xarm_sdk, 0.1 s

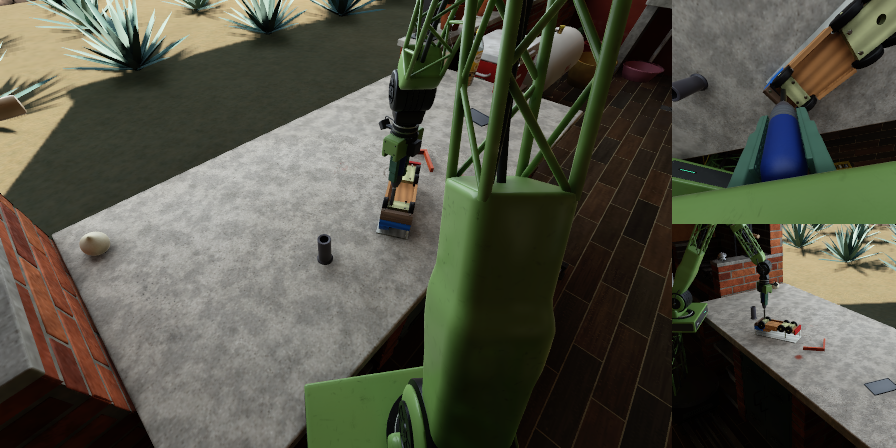R 646 -77 203, -4 -1 -100, 61 -79 -2, 32. Base. Head -8 48. Camera 17 184 740, 66 -9 -74, -14 -99 0
arm.set_servo_cartesian([646.0, -76.8, 203.0, -178.7, 2.2, 37.5])
arm.set_gripper_position(263)
base.move(0.0, 0.0, 0.0)
head.move(-7.9, 48.0)

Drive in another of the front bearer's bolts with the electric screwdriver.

arm.set_servo_cartesian([647.5, -77.9, 198.0, -179.7, 1.9, 37.5])
arm.set_gripper_position(0)
head.move(-7.8, 48.0)
